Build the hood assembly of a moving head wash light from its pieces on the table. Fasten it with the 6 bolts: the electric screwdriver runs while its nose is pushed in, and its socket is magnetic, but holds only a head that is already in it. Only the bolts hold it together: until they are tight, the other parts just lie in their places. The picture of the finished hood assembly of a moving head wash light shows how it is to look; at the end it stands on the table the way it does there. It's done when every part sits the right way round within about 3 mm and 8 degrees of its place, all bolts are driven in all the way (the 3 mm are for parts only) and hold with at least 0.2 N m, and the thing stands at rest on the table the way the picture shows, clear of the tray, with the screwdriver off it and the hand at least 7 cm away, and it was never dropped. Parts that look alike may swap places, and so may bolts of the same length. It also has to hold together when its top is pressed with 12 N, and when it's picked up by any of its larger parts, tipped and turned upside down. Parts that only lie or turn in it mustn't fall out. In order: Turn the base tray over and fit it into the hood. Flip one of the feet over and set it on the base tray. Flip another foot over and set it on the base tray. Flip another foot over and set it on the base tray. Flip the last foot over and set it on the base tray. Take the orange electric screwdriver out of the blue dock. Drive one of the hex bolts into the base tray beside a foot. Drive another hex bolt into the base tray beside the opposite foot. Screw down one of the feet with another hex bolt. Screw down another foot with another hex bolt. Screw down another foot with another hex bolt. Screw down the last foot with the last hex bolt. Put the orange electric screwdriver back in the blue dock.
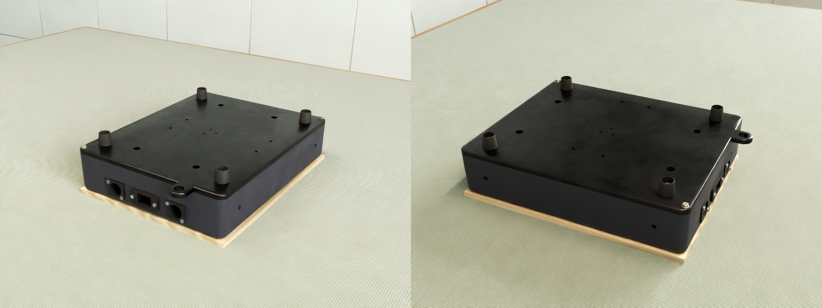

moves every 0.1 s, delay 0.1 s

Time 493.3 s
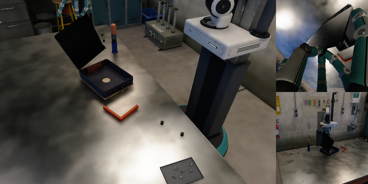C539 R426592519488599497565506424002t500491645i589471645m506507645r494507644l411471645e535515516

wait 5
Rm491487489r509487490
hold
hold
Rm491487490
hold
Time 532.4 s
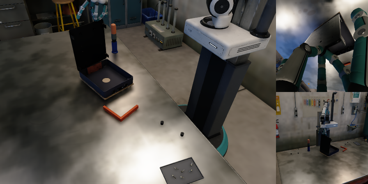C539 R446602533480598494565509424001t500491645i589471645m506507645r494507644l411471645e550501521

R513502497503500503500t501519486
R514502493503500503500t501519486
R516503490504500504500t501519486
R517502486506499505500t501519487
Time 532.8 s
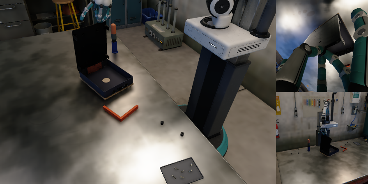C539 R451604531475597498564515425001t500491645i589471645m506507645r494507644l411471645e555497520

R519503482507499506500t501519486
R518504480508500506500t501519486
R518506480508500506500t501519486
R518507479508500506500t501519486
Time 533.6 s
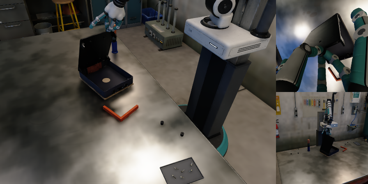C539 R464609515458589517560542432001t500491645i589471645m506507645r494507644l411471645e569490510

R513511485506500505500t501518487
R509508489505500504500t501518487
R505505495t501518487
R502501499501500501500t501518487
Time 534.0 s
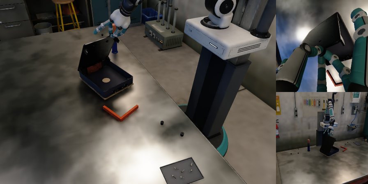C539 R469614509452584525557551436001t500491645i589471645m506507645r494507644l411471645e570489506

Rt501518487
Rt501518487
Rt501518487
Rt501518487
Rt501518487
Rt501518487
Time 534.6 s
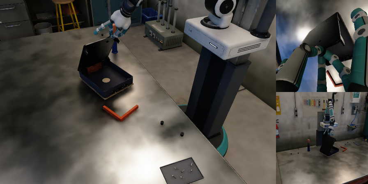C539 R469614509451584525556552436001t500491645i589471645m506507645r494507644l411471645e570489506

Rt501518487
Rt501518487
Rt501518487
R501500501t501518487
Rt501518487
Rt501518487
Rt501518487
Rt501518487
Rt501518487
Rt501518487
Rt501518487
Rt501518487
Rt501518487
Rt501518487
Rt501518487
Rt501518487r509488490
Rt501518487
Rt501518487
Rt501518487
Rt501518487
Rt501518487
Rt501518487
Rt501518487
Rt501518487
Rt501518487
Rt501518487
Rt501518487
Rt501518487
Rt501518487
Rt501518487
Rt501518487
Rt501518487
Rt501518487
Rt501518487
Rt501518487
Rt501518487
Rt501518487
Rt501518487
Rt501518487
Rt501518487
Rt501518487
Rt501518487
Rt501518487
Rt501518487
Rt501518487
Rt501518487
Rt501518487
Rt501518487
Rt501518487
Rt501518487
Rt501518487
Rt501518487
Rt501518487
Rt501518487
Rt501518487r508488491
Rt501518487
Rt501518487m490484486
Rt501518487
Rt501518487
Rt501518487m490484487
Rt501518487
Rt501518487
Rt501518487
Rt501518487
Rt501518487
Rt501518487
Rt501518487
Rt501518487
Rt501518487
Rt501518487
Rt501518487
Rt501518487
Rt501518487
Rt501518487r509488491
Rt501518487
Rt501518487
Rt501518487
Rt501518487
Rt501518487
Rt501518487
Rt501518487
Rt501518487
Rt501518487
Rt501518487
Rt501518487
Rt501518487
Rt501518487
Rt501518487
Rt501518487
Rt501518487
Rt501518487r509487490
Rt501518487
Rt501518487
Rt501518487
Rt501518487
Rt501518487
Rt501518487
Rt501518487
Rt501518487
Rt501518487
Rt501518487
Rt501518487
Rt501518487
Rt501518487
Rt501518487
Rt501518487
Rt501518487
Rt501518487
Rt501518487
Rt501518487
Rt501518487
Rt501518487
Rt501518487
Rt501518487
Rt501518487
Rt501518487
Rt501518487
Rt501518487
Rt501518487
Rt501518487
Rt501518487
Rt501518488
Rt501518488
Rt501518487
Rt501518487
Rt501518487
Rt501518487
Rt501518487
Rt501518487
Rt501518487
Rt501518487
Rt501518487
Rt501518487
Rt501518487
Rt501518487
Rt501518487
Rt501518488
Rt501518488
Rt501518487
Rt501518487
Rt501518487
Rt501518487
Rt501518487
Rt501518487
Rt501518487
Rt501518487
Rt501518487
Rt501518488
Rt501518488
Rt501518487
Rt501518487
Rt501518487
Rt501518487
Rt501518487
Rt501518487
Rt501518487
Rt501518487
Rt501518487
Rt501518487
Rt501518487
Rt501518487
Rt501518487
Rt501518487
Rt501518487
Rt501518487
Rt501518487
Rt501518487
Rt501518487
Rt501518487
Rt501518487
Rt501518487
Rt501518487
Rt501518487
Rt501518487
Rt501518487
Rt501518487
Rt501518487
Rt501518487
Rt501518487
Rt501518487
Rt501518487
Rt501518487
Rt501518487
Rt501518487
Rt501518487
Rt501518487
Rt501518487
hold
hold
hold
hold
hold
Rr510487489
hold
hold
Rt501518488
Rt501518488
Rt501518488
Rt501518487
Rt501518487
Rt501518487
Rt501518487
Rr509487490
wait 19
R499497504499500499500
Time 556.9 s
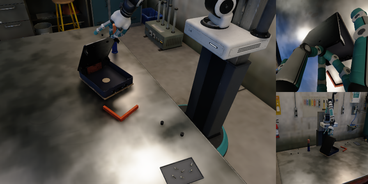C539 R469614509451584525556552436001t500491645i589471645m506507644r494507644l411471645e570489506

R496494507498500498500
R492491511496500497500t501518487
R490489515494500495500t501518487
R488488517494500495500
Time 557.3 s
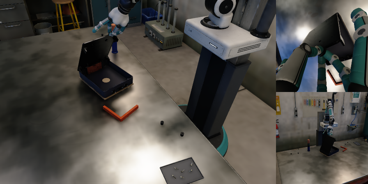C539 R466611513455587520559546433001t500491645i589471645m506507644r494507644l411471645e570489509

R487489518494500495500t501518487
R487489517494500495500
R487489517494500495500
R486490516494500494500t501518487
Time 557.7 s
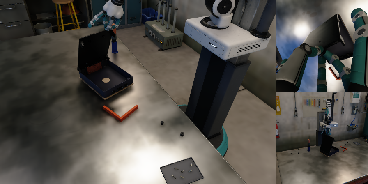C539 R460607520462592513562535429001t500491645i589471645m506507644r494507644l411471645e567490512

R486490516494500494500t501518487
R486491515494500495500t501518487
R487492515495501496500t501518487m490485488
R491494512496501497500t501518487
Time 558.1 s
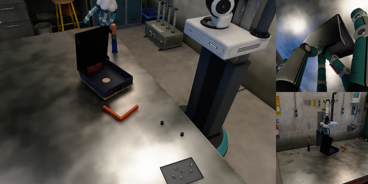C539 R454605526470595505564524427001t500491645i589471645m506507644r494507644l411471645e561494516

R496495507498500498500t501518487
R501496505499500499500t501518487
R502497504t501518487
Rt501518487
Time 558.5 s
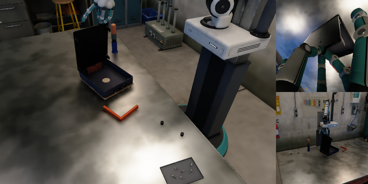C539 R453604529472596502564520426001t500491645i589471645m505507644r494507644l411471645e559494517

R502498501500500500500t501518487
Rt501518487
Rt501518487
Rt501518487m491484488
Rt501518487
Rt501518487
Rt501518487
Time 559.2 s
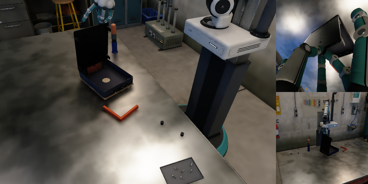C539 R453604529472596502564520426001t500491645i589471645m506507645r494507644l411471645e559494517

Rt501518487
Rt501518487
Rt501518487
Rt501518487
Rt501518487
Rt501518487
Rt501518487
Rt501518487
Rt501518487
Rt501518487
Rt501518487
Rt501518487
Rt501518487
Rt501518487
Rt501518487
Rt501518487
Rt501518487
Rt501518487
Rt501518487
Rt501518487
Rt501518487
Rt501518487
Rt501518487
Rt501518487
Rt501518487
Rt501518487r510488490
Rt501518487
Rt501518487
Rt501518487
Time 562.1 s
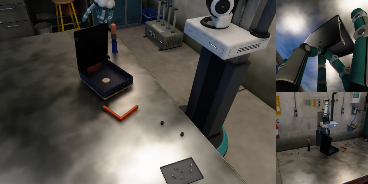C539 R453604529472596502564520426001t500491645i589471645m506507645r494507644l411471645e559494517

Rt501518487m490484487
Rt501518487
Rt501518487r509488490
Rt501518487
Rt501518487
Rt501518487
Rt501518487
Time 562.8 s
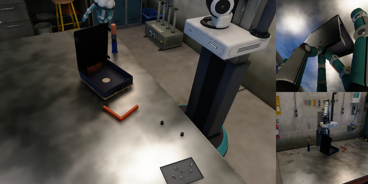C539 R453604529472596502564520426001t500491645i589471645m506507644r494507644l411471645e559494517

Rt501518487
Rt501518487
Rt501518487
Rt501518487
Rt501518487
Rt501518487
Rt501518487
Rt501518487
Rt501518487
Rt501518487
Rt501518487
Rt501518487
Rt501518487
Rt501518487
Rt501518487
Rt501518486
Rt501518486
Rt501518487
Rt501518487
Rt501518487
Rt501518487r509488491
R498497503499500499500t501518487
R494496506498499498500t501518487
R489495510497499496500t501518487
R487495513496499495500t501518487
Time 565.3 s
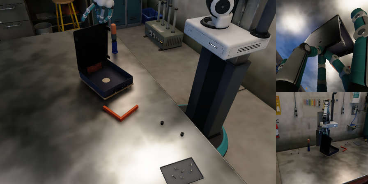C539 R452603530474596501565518426001t500491645i589471645m506507645r494507644l411471645e557495518

R486495515495499495500t501518487
R487495515495499495500t501518487
R487496515496499495500t501518487
R487497515495499495500t501518487
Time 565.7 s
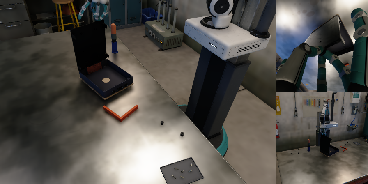C539 R445602536483598493567507426001t500491645i589471645m506507644r494507644l411471645e547503523

R489497515495500496500t501518487
R491498513496500497500t501518487
R495498509498500498500t501518487
R500498505t501518487
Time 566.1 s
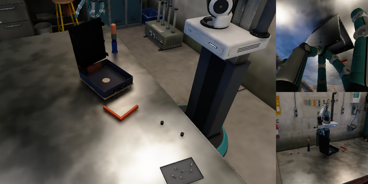C539 R440602542489598487567498426001t500491645i589471645m506506644r495507644l411471645e541509527

Rt501518487
Rt501518487
Rt501518487
Rt501518487
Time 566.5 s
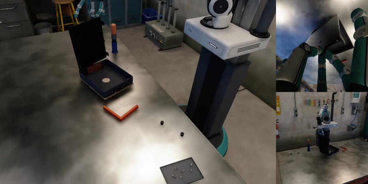C539 R440602543489599487567498426001t500491645i589471645m506506644r495507644l411471645e541509527

Rt501518487
Rt501518487
Rt501518487m489485487
Rt501518487
Rt501518487
Rt501518487r508487490
Rt501518487
Rt501518487
Rt501518487
Rt501518487
Rt501518487
Rt501518487
Rt501518487
Rt501518487
Rt501518487
Rt501518487
Rt501518487
Rt501518487
Rt502518487
Rt502518487
Rt502518487
Rt502518487
Rt502518487
Rt502518487
Rt502518487
Rt502518487
Rt502518487
Rt502518487
Rt502518487
Rt502518487
Rt502518487m489486487
Rt502518487
Rt502518487
Rt502518487m489486488r508487490
Rt502518487
Rt502518487
Rt502519487
Rt502519487
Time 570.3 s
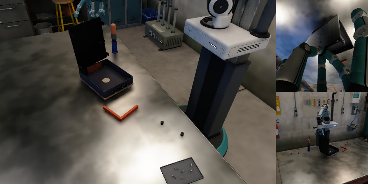C539 R440602543489599487567498426001t500491645i589471645m506506644r494507644l411471645e541509527

Rt502518487
Rt502519487
Rt502519487
Rt502519487
Rt502519487
Rt502519487
Rt502519487
Rt502519487
Rt502519487
Rt502519486
Rt502519486
Rt502519486
Rt502519487
Rt502519487
Rt502519487
Rt502519486
Rt502519486
Rt502519486
Rt502519486
Rt502519486
Rt502519487
Rt502519487
R502498499t502519487
R504498497501500501500t502519486
R507498494502500502500t502519486
R511498492502500503500t502519486
R513498490503501504500t502519487
